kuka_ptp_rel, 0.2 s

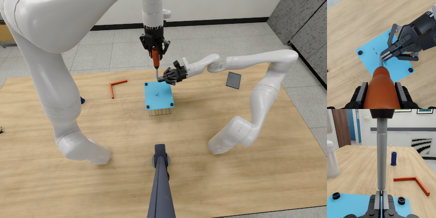R joints -43 84 -74 113 -9 29 106, 427 -38 199, -13 98 -18, 99 13 0, 1. L joints 48 26 10 61 -5 93 -12, 425 -14 377, 0 -1 -100, -47 -88 1, 37. Camera -96 -5 807, 47 -4 -88, -8 -100 0

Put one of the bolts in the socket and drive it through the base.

R: GRIP(0.0)
L: PTP_REL {A1 -0.86, A2 0.10, A3 -1.66, A4 -0.21, A5 0.76, A6 0.06, A7 7.14}
L: GRIP(0.4)
